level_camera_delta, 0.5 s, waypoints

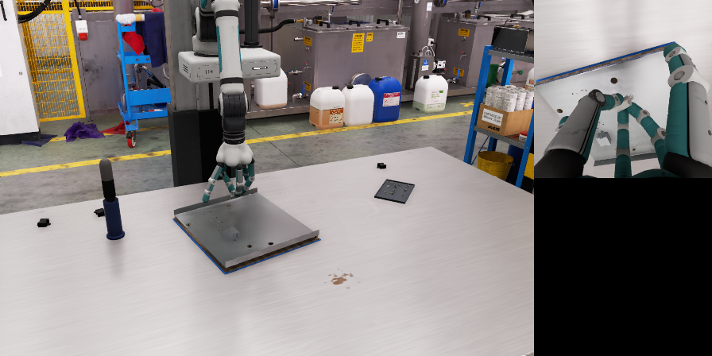R -89 578 1221, 0 100 -1, 81 -1 -59, 10, tips 0 -12 146, 89 -29 145, 8 11 146, -7 11 146, -94 -30 143. Base. Camera 650, 0 40 91, 100 0 0

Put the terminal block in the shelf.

R419519466500538500490t500513492i500500500m497490495r504489493l500500500 B500500500
